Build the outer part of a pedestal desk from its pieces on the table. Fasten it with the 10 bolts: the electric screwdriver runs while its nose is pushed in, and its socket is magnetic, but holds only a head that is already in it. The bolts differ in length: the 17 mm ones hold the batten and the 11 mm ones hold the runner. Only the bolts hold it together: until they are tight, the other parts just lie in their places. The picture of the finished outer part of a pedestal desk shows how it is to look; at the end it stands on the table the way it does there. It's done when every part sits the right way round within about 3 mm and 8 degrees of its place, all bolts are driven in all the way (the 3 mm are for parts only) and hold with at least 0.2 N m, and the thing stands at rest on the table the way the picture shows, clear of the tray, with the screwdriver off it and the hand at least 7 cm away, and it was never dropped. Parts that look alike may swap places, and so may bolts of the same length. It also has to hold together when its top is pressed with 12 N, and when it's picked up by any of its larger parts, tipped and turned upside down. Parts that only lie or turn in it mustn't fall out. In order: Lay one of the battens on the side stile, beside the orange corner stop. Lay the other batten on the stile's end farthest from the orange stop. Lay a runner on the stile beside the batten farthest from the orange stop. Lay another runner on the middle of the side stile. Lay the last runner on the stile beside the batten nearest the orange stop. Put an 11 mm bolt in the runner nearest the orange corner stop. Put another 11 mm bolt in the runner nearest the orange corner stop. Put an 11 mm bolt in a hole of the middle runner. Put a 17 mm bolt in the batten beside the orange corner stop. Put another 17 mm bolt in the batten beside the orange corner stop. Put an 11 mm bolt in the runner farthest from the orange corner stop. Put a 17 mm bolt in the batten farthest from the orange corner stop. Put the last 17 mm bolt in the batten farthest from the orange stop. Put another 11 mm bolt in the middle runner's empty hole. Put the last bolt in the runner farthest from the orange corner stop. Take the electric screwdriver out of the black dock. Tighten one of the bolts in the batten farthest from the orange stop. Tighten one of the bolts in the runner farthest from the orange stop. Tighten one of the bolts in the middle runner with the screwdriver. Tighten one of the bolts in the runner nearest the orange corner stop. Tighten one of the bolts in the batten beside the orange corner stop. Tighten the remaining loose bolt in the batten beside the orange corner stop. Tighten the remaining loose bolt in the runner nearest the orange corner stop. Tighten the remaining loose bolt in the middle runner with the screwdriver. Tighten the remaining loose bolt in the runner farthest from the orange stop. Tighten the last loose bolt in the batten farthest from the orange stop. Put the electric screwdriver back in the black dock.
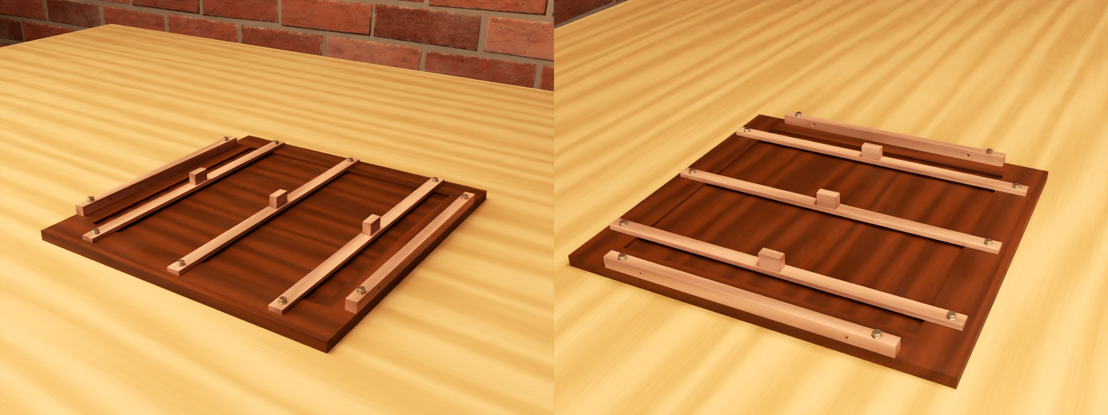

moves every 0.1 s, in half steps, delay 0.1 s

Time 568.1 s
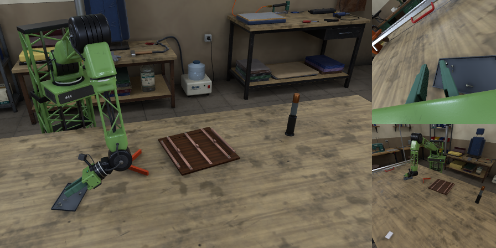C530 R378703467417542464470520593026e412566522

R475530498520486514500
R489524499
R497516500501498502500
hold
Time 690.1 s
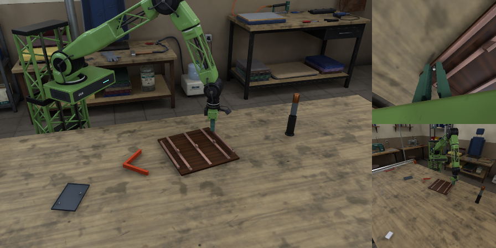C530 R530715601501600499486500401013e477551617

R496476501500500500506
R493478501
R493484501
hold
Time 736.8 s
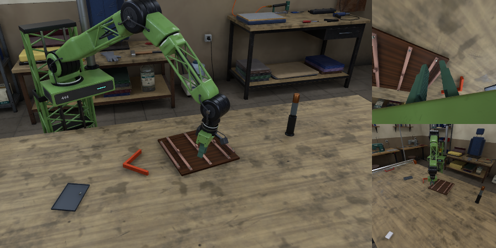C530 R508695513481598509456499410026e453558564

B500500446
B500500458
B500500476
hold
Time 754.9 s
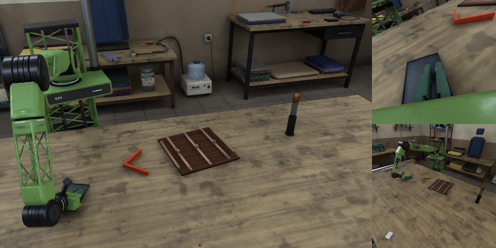C530 R389714488518540590598501480012e364591492

hold
R500504500
R500504500498500501494
R500504500498500501494
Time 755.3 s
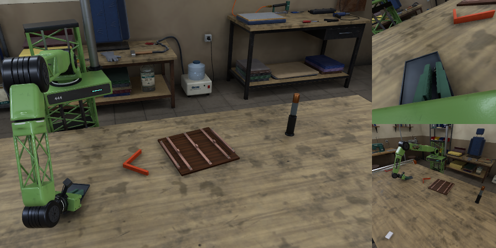C530 R389715489519540590598501479011e364592492

hold
hold
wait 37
R497502500500500500505
hold
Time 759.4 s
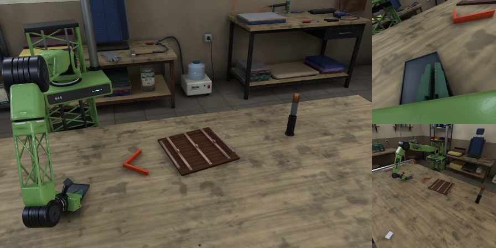C530 R389715489519540590598501479006e364592492

hold
hold
hold
R502502499
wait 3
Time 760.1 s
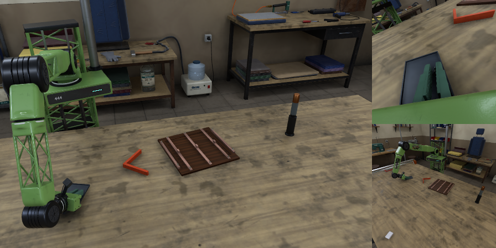C530 R389715489519540590598501479011e364592492

hold
R500504500
hold
R500504500500500500489
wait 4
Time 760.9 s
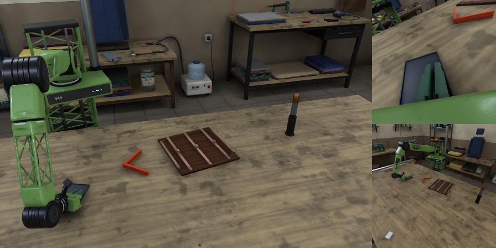C530 R389715489519540590598501479006e364592492

hold
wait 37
R497496500
R497486500
R500466500
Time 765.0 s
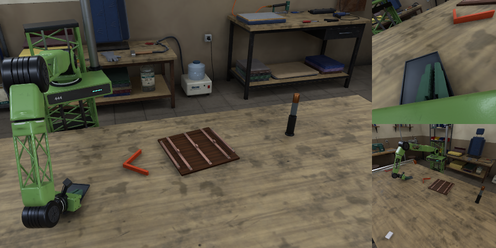C530 R389715489519540590598501478006e364592492

R500452500
R500442500
R500440500
R500452500
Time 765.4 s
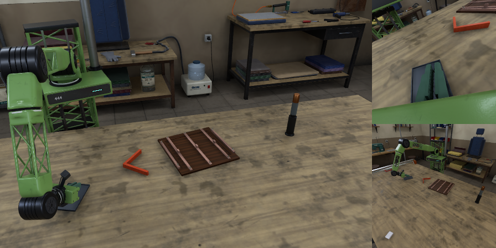C530 R389705489519540589598501478006e363584494

R500468500
R500484500
hold
hold
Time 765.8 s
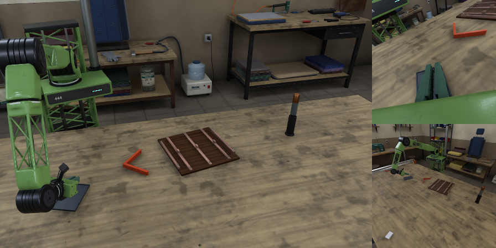C530 R389698489519540590598501479006e363578497

hold
hold
B500501500
B501504498
B503509496
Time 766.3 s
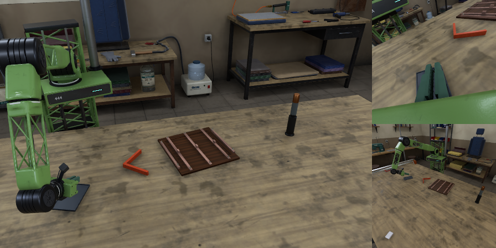C530 R389698489519540590598501479006e363578497

B504514494
B504519492
B505524489
B507528487
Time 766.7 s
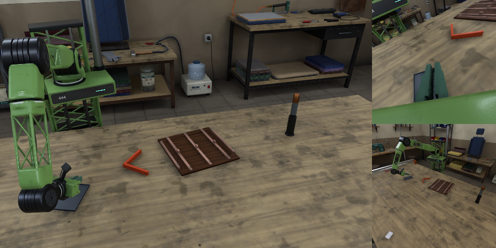C530 R392698489521540589597501477006e365578497

B508533486
B508537484
B508542482
B508546480
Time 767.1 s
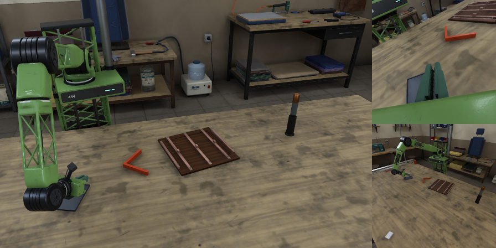C530 R398698490525540588596501472006e372578499

R500500500 B509550478
B509553477
B508557476
B507560475
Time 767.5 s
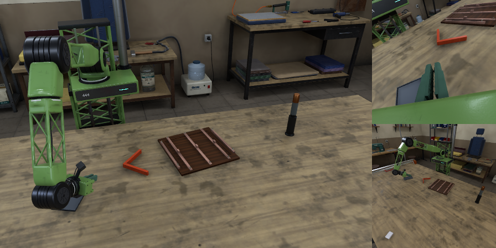C530 R407699491531540586594501466006e381578502

B507563474
B506565473
B504567472
B503569471
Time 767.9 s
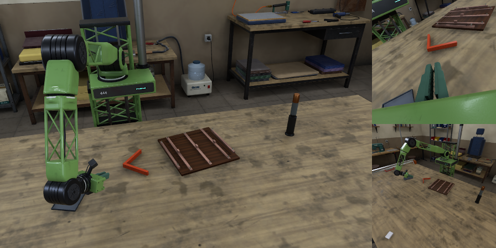C530 R419699495538540584591501459006e393578507

B502571470
B500572470
B498572470
B497572470
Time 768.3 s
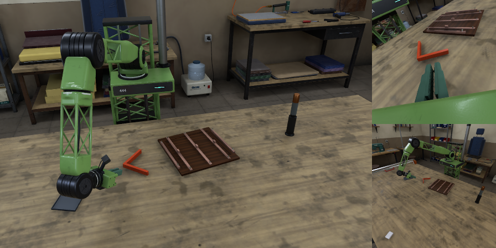C530 R432698500545540580587501451006e407578515

B496571471
B494571471
B492569471
B491567471
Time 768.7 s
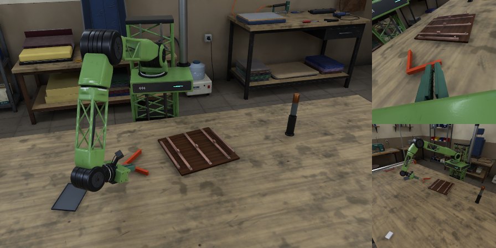C530 R445698507552540576582501443006e421578523

B490565473
B489563474
B488560475
B488557475
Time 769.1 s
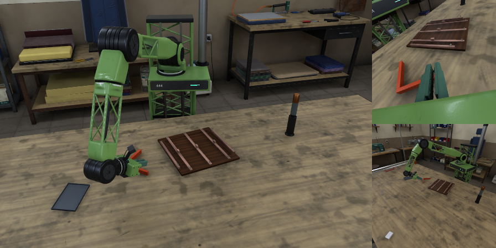C530 R456698515558540571578501437006e435578533

B488553477
B487549478
B487545480
B488542482
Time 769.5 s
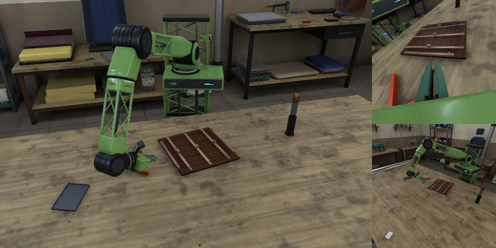C530 R465698522562540567573501432006e446578541

B489537484
B490533485
B491528487
B492523489
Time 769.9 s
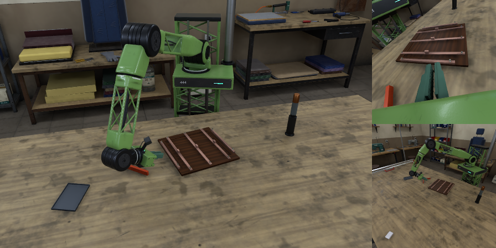C530 R472698527566540564570501428006e454578548

B493519491
B495514493
B496510496
hold
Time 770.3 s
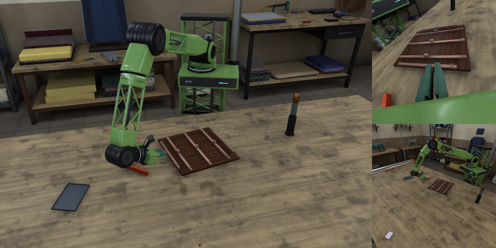C530 R475698530567540562568501427006e458578552

B499503499
B499505498
B496510495
B494515493
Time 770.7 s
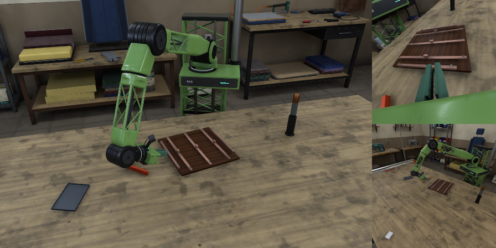C530 R476699531567540562568501426006e459578553

B492521490
B490525488
B488530486
B486534485
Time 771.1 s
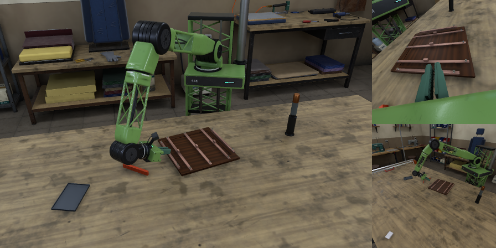C530 R480698535569540560565501424006e463578557

B483539483
B481543481
B479546478
B476549477
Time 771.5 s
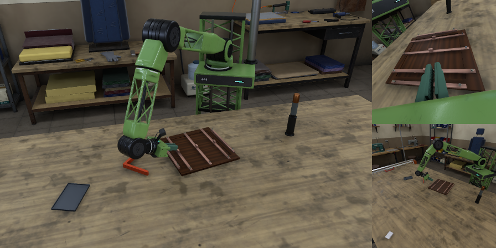C530 R488698543572540556561501421006e472578564

B474553475
B472556474
B469557473
B466559472
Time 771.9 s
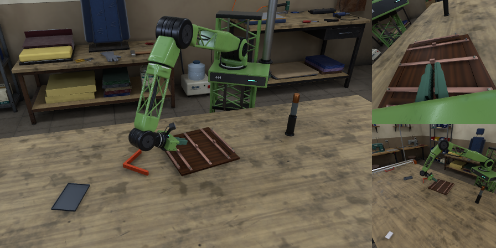C530 R500699554576540551555501416006e485578576

B464560471
B461561470
B459562470
B458562469
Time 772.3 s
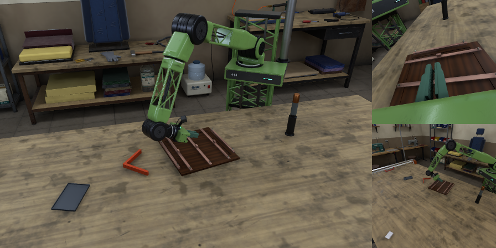C530 R514698569581540544547501412006e501578592

B456561469
B454560469
B453559469
B453557470
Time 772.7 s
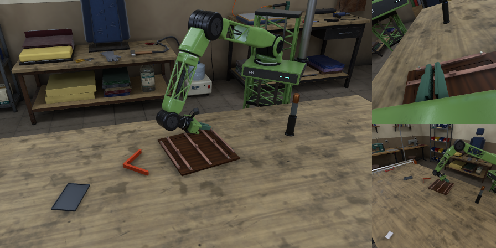C530 R530698585584540536539501408006e519578609

B452555470
B452552471
B452550472
B453547473
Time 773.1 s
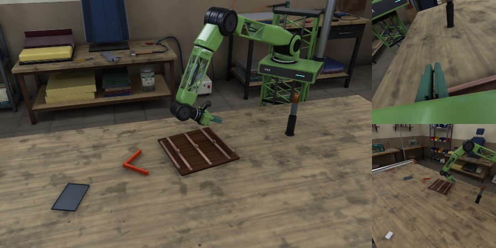C530 R547698603587540529531501405006e538578627

B455544473
B457540475
B458537477
B460534478
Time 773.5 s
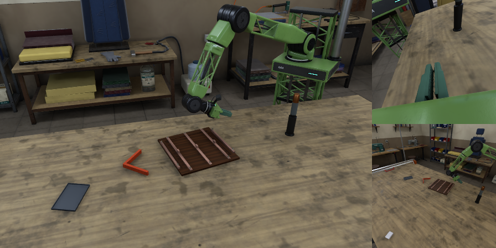C530 R561699619589540522523501403006e555578644

B463530480
B467527482
B470524484
B473520486
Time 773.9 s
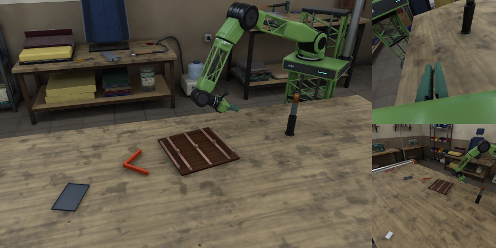C530 R573698631590540516518501402006e568578657

B477516488
B481513490
B486510492
B490507494
